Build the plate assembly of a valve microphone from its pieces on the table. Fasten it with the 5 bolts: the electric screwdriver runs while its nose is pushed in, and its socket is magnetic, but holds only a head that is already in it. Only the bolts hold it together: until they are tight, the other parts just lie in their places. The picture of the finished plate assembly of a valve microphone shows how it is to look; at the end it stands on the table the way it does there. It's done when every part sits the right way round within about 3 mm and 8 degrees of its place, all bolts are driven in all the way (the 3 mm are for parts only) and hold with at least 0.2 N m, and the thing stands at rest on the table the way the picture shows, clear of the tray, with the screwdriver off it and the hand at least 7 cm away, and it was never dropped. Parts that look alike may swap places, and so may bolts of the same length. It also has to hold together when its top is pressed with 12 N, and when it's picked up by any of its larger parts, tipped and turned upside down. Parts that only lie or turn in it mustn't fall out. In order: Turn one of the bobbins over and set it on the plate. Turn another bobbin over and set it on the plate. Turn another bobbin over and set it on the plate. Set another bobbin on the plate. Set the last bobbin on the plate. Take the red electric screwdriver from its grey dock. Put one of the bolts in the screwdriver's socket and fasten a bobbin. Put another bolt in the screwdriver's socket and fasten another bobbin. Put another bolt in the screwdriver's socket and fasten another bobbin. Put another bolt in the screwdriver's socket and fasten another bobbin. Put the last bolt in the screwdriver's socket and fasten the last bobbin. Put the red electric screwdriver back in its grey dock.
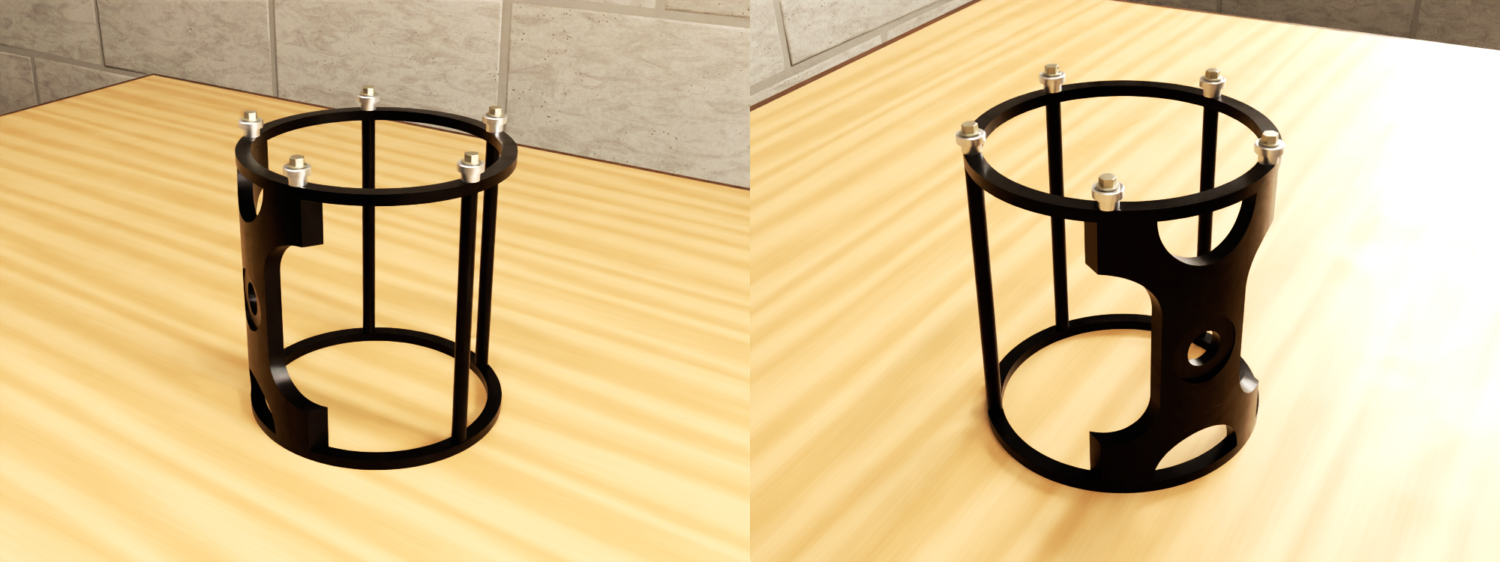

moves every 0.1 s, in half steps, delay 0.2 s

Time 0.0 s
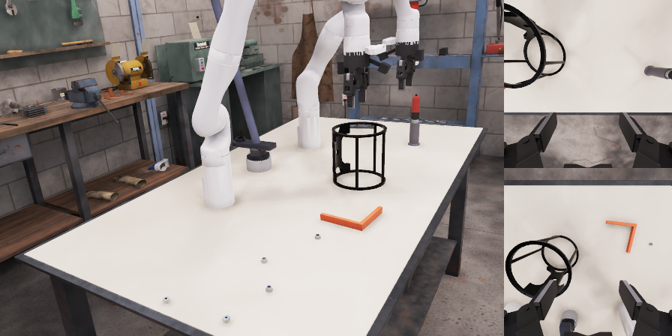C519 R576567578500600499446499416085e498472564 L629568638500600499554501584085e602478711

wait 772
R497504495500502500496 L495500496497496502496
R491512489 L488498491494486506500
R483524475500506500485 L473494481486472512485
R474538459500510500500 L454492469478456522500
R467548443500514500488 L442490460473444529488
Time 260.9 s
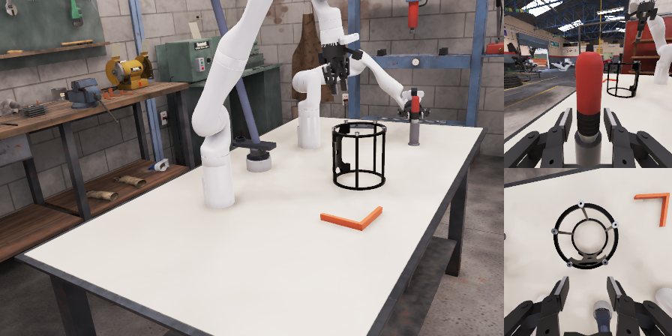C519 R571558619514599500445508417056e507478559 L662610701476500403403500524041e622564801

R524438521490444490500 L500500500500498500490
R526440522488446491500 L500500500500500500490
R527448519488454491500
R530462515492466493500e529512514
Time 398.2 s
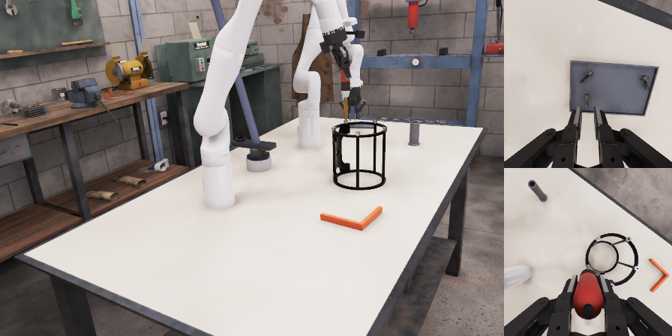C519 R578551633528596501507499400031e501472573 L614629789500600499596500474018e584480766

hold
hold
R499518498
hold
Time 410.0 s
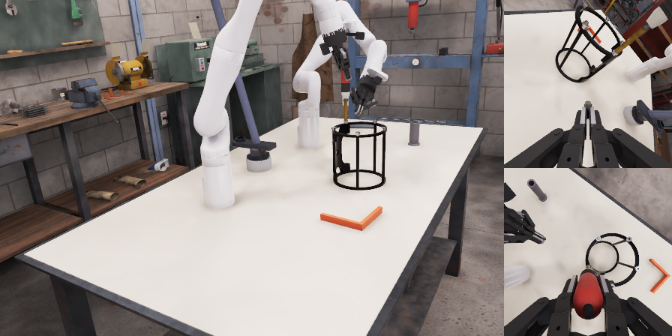C519 R578552633528596501507499400031e501472573 L597593669458556429415449510004e609517793

L493472412438520473500
L492476414444516475500
L491482420450512478500
L492496433463506484500
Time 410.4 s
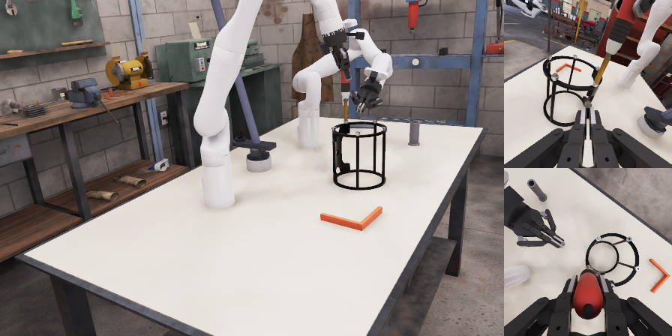C519 R578552633528596501507499400031e501472573 L594586650452530418413479544004e630551791

L492510447478502490500
L495518459490500494500
L496522470
L498518480
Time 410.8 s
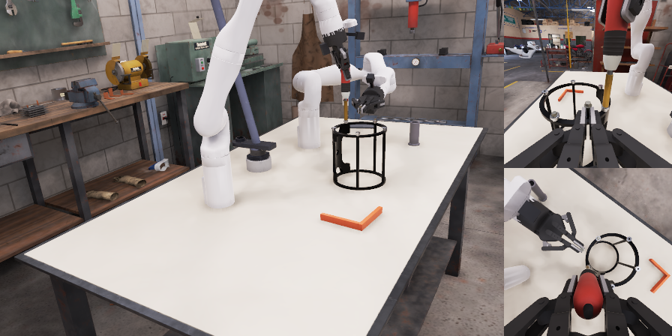C519 R578552633528596501507499400031e501472573 L592585636449516415414500551004e640569781

L497512488
hold
L499502498
hold
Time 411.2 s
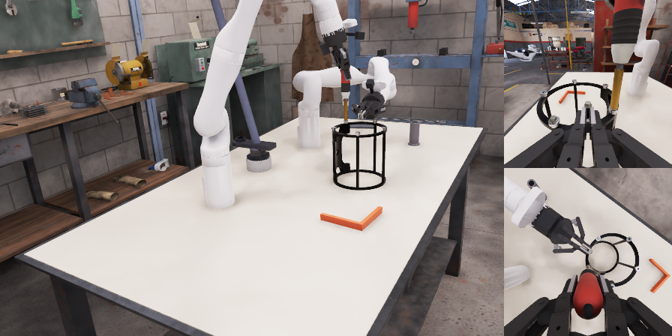C519 R578552633528596501507499400031e501472573 L591589632450516415414501551004e642571778

hold
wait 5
L500504500
L500506500
L500508500
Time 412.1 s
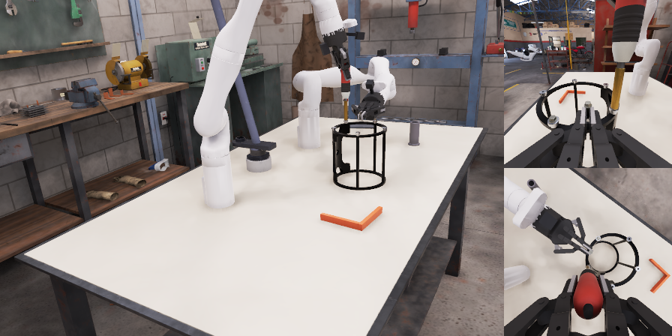C519 R578552633528596501507499400031e501472573 L591589632450516415414501551004e642571778

L500508500
L500508500
L500508500
hold
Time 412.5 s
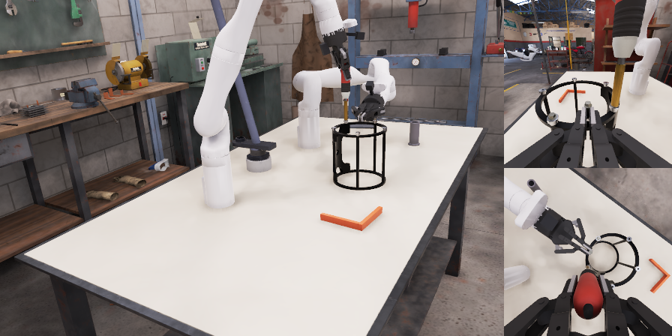C519 R578552633528596501507499400031e501472573 L591590632450516415414501551004e642573778

hold
hold
hold
R499520498 Le500510500
hold
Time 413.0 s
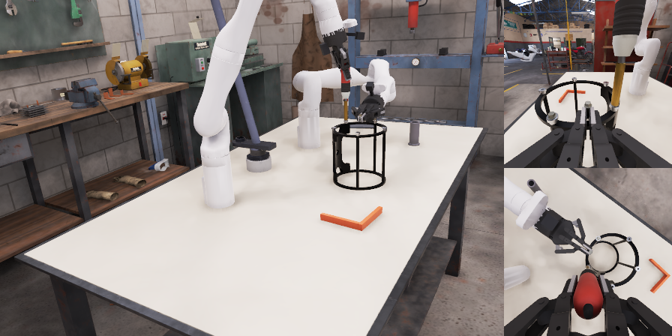C519 R578553633528596501507499400031e501472573 L591591632450515415414501551004e642573778

L500506500500500500500
hold
hold
hold
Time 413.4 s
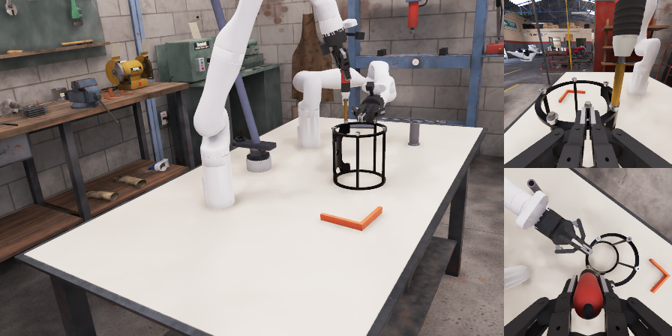C519 R578553633528596501507499400031e501472573 L591591632450514415414500551004e642576778

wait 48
R501516497
R501510497
R501500497
R502486499
R508474498
